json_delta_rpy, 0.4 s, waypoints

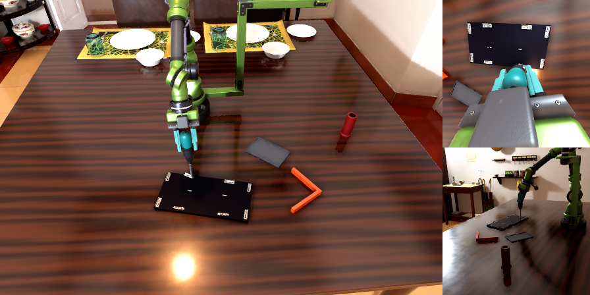R 386 -6 165, 35 6 -93, 0 -100 -6, 40. Camera 1111 41 865, -71 6 -70, 9 100 0

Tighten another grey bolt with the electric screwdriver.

{"arm": {"position": {"x": 2.2, "y": 8.6, "z": 0.4}, "rotation": {"roll": -3.6, "pitch": 0.8, "yaw": 0.0}, "grip": 0.32}}
